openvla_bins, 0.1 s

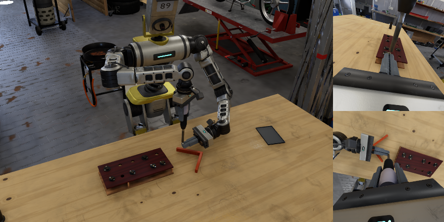R 75 21 1354, 1 84 54, -58 44 -69, 34. L 84 155 1445, -89 38 -25, -43 -50 75, 2. Base. Camera 1794, 0 -84 -55

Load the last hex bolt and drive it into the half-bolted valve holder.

128 128 128 128 128 128 57 128 126 127 128 128 128 0 128 128 128
